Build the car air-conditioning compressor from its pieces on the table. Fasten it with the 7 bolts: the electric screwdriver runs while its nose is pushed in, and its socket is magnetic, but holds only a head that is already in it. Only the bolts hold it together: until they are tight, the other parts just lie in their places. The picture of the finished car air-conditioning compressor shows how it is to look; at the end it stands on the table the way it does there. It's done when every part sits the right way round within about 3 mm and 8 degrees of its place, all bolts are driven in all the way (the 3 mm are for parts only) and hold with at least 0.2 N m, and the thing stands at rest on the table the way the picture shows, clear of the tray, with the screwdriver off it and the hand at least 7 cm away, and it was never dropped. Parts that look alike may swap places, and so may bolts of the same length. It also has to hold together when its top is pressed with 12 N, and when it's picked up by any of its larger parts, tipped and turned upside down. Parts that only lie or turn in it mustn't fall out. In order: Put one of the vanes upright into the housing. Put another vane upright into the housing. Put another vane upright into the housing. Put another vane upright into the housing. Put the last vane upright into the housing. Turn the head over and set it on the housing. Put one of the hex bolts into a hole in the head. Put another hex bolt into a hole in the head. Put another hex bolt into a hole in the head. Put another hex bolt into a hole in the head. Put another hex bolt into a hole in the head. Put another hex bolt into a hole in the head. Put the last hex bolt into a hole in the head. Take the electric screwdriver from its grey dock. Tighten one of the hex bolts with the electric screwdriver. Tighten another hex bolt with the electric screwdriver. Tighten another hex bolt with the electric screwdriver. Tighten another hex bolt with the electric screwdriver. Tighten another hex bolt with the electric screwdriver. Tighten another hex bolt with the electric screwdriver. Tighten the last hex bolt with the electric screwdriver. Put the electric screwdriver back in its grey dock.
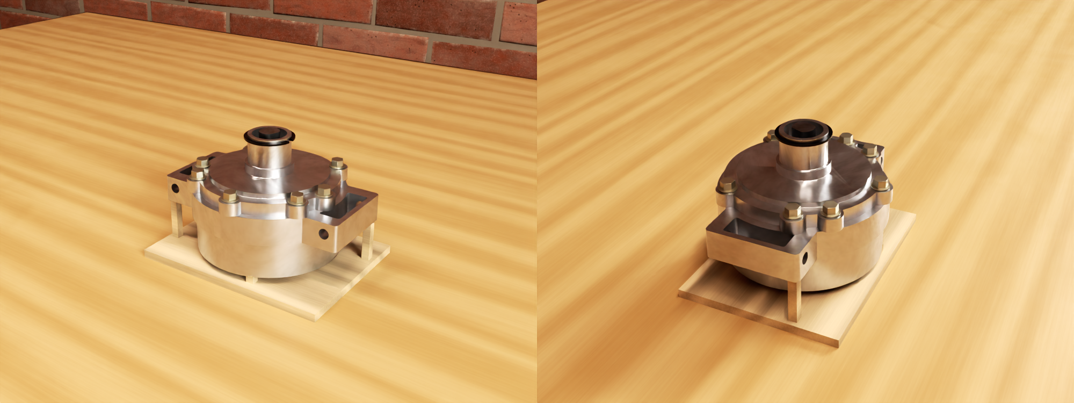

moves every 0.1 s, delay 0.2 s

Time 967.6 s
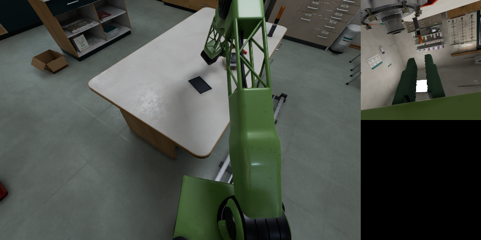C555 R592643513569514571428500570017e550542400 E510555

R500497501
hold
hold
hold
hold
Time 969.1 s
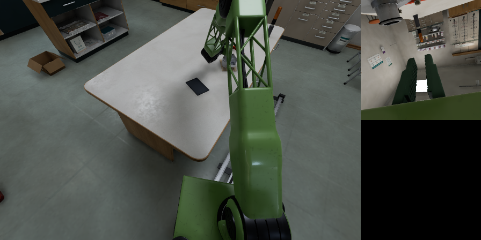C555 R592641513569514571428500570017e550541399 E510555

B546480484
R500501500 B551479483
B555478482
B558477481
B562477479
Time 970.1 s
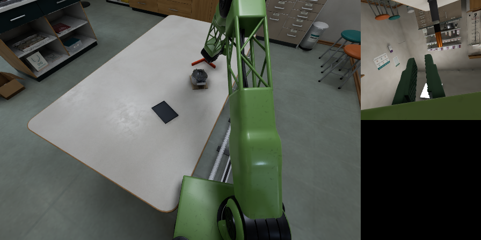C555 R592641513569514571428500570017e550541399 E510555

B567482478
B566483478
B563485479
B560488481
B555490483
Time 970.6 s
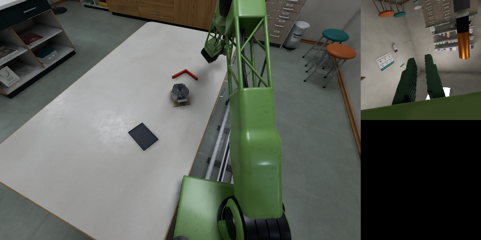C555 R592641513569514571428500570017e550541399 E510555

B550490484
B545492485
B540494487
B533495490
B526497492
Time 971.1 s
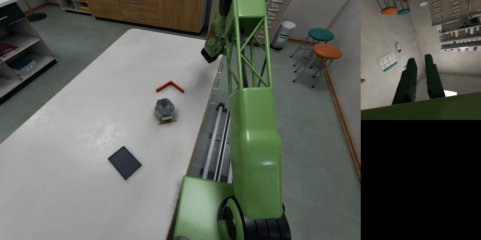C555 R592641513569514571428500570017e549541399 E510555

B519498494
B512498496
hold
hold
hold
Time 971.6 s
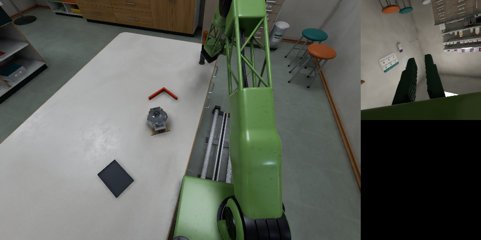C555 R592641513569514571428500570017e549541399 E510555

hold
hold
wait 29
R500500500500500500505
R500499498499502501500
R500497494497505503500
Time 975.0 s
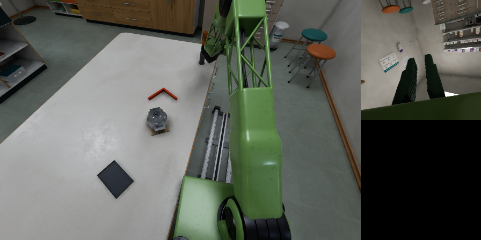C555 R592641513569514571428500570017e550541399 E510555

R500494491495508506500
R501492489493511508500
R501492487492513510500
R500492485492513511505
R498491485493513511500
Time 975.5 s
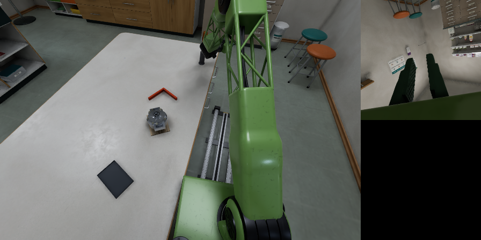C555 R592639510575523562437499577022e547536396 E510555

R497491486494514511507
R495491487494514511500
R494489488494513511504
R492489491495513512500
R491490495496513512504
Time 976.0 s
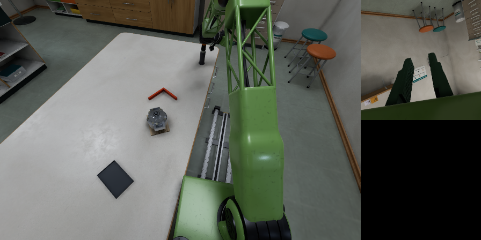C555 R590634502580545539457499590029e545530391 E510555

R489489497496513512500
R486488499497514512503
R483486501498514512500
R481486503498513512503
R480485505499513513500
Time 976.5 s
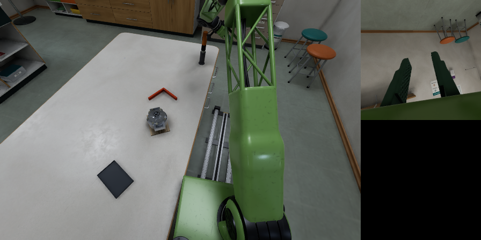C555 R584628500575565516480499598037e544529391 E510555

R479485507500513513503
R478486507500513512500
R477488506500513512504
R478491506501513513500
R479491506502513513503
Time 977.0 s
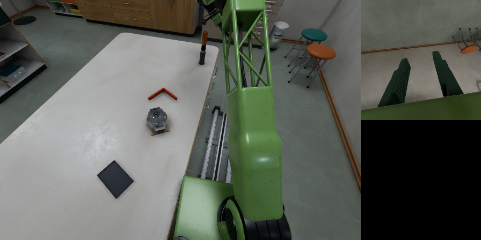C555 R573619503559580498505499600043e544534395 E510555

R480493506503513512500
R479495507503514512503
R480497507504514512500
R481500509504513512503
R481502509505513512500
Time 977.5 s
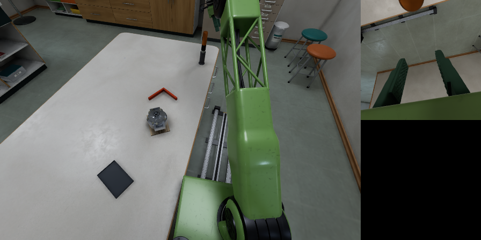C555 R561615506538592489529499596051e545541399 E510555

R481504510505513511503
R481503509506513511500
R481505509507513511503
R482504509507513510500
R483502509507512509500
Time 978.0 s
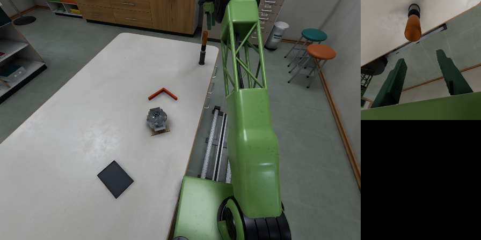C555 R550616511515598491552499586056e547546402 E510555

R488504507506508507500
R493504503504505505500
R496506501502503502500
R498507501
R499504500
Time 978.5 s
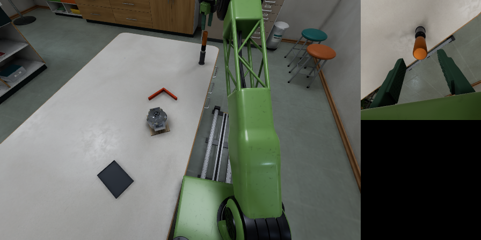C555 R543617515500600501566499575059e548543400 E510555

hold
hold
hold
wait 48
R501501500500500501494
R502508498
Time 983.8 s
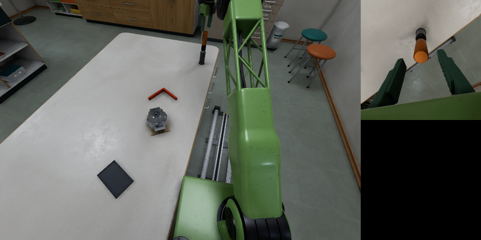C555 R542619515500600501567499574059e548543400 E510555

R503517496500500500492
R502524497
R501528500500500500497
R500529501
R499528501
